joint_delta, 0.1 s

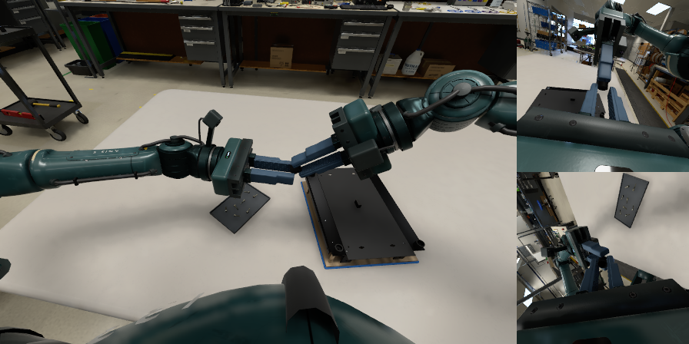R joints 114 47 -113 117 -36 35 39, 384 -14 1004, -6 81 -59, -2 -59 -81, 16. L joints 70 56 -89 118 -2 28 -106, 380 9 987, 0 -100 0, -100 0 1, 20. Torso joints 323. Base. Head 10 45. Camera 109 14 1254, 70 12 -71, 17 -98 0

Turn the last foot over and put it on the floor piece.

R500500500500501501499493 L501499500498500502500510
